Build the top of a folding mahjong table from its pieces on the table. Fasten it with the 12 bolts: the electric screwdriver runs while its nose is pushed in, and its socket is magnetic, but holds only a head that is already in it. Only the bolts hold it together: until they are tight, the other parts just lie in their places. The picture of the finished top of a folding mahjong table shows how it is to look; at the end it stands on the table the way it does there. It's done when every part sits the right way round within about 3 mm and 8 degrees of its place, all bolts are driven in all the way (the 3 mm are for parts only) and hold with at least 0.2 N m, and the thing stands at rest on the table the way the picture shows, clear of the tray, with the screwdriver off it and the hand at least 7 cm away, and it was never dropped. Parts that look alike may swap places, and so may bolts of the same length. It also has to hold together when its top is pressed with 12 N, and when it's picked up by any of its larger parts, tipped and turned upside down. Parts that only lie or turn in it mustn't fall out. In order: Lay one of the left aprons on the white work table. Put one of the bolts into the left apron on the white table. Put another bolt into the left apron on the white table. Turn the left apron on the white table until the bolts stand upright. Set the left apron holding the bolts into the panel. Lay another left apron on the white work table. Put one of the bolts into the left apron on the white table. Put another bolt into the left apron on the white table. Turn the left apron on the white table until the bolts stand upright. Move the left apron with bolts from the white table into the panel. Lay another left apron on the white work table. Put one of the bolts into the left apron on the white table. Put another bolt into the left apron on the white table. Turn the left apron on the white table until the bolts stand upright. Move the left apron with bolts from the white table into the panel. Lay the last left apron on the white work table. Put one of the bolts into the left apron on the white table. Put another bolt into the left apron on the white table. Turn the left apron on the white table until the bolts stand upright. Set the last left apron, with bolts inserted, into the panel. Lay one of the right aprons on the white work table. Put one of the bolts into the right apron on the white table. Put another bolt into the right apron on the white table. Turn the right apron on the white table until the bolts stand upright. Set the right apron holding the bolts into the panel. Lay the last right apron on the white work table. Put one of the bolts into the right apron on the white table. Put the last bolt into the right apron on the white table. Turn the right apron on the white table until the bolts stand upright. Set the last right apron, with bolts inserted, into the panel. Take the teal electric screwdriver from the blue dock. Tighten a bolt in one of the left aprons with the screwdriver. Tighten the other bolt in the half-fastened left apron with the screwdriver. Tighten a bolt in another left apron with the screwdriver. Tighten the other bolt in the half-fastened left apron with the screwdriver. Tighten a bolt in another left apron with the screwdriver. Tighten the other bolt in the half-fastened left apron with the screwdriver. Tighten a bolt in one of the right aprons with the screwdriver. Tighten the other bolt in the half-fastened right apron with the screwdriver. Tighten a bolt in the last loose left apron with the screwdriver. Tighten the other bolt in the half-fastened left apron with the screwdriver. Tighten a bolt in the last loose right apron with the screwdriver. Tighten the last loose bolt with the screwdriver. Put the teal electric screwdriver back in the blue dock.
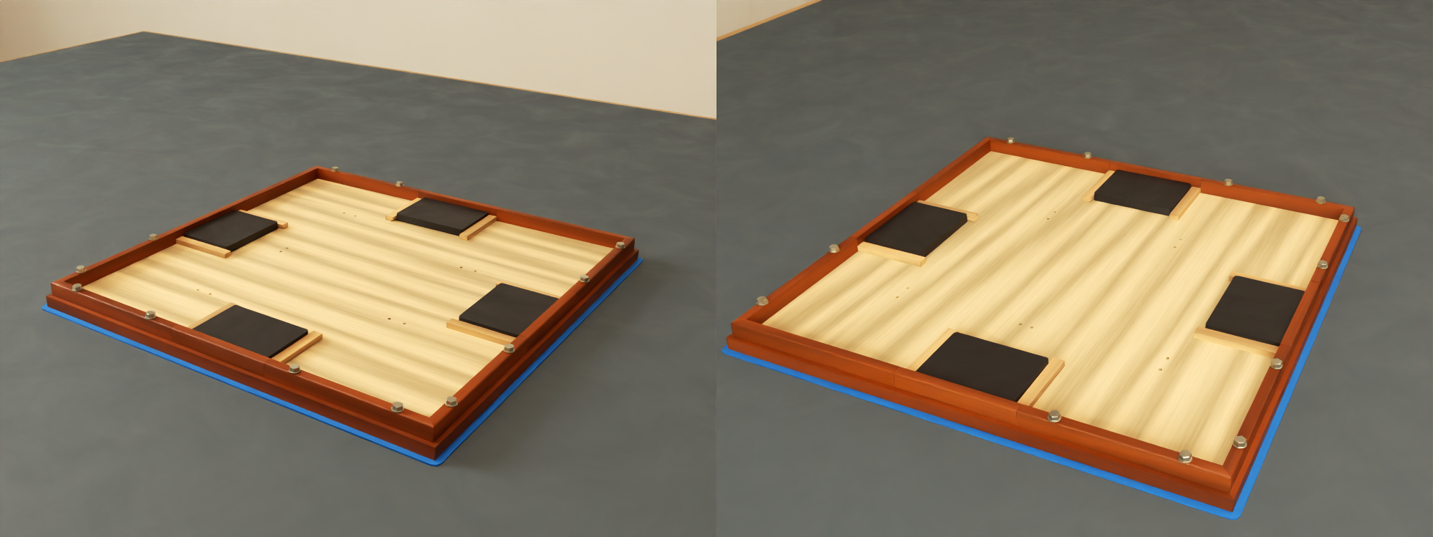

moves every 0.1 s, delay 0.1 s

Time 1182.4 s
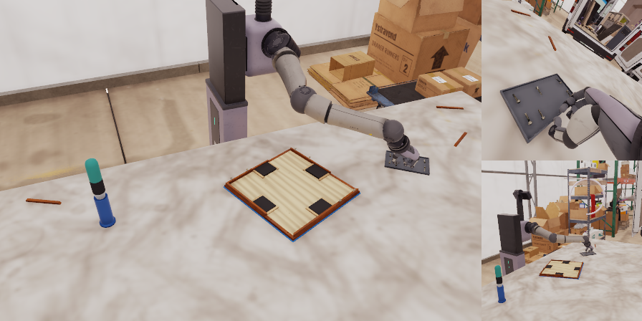C537 R639717538494596526600506502005t515527591i515552591m506537562r492534555e553666559

R493514517500493494500
R497512510
R499509504
R500506501
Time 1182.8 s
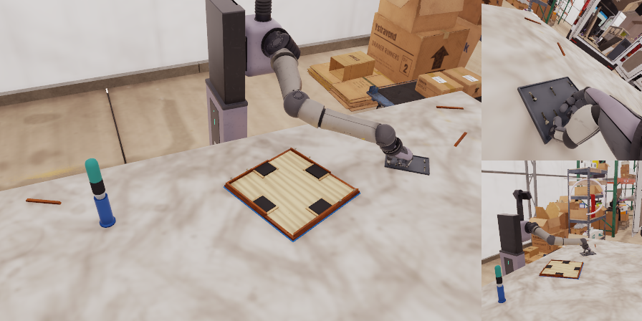C537 R637722543498597526600500509005t515527591i515552591m506537562r492534555e548671559

hold
hold
hold
Rt500499500
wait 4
R500501501
hold
hold
Rt499499501
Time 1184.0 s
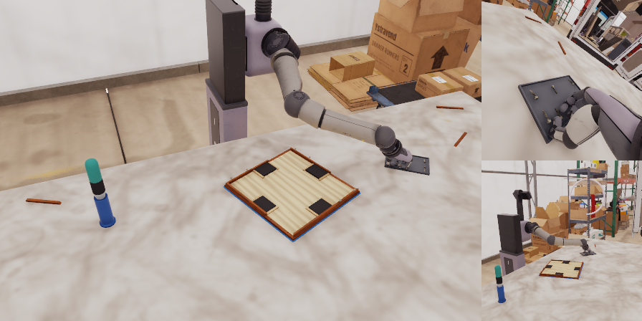C537 R637723543498597526600500509005t515527590i515552591m506537562r492534555e549671559

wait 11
Rt500502499i500497499m500500499r500500499
Rt501505498i501495498m500500497r500500497
Rt501506498i501494498
Rt500506498m500500497r500500498
Ri501497499m500500497r500500498
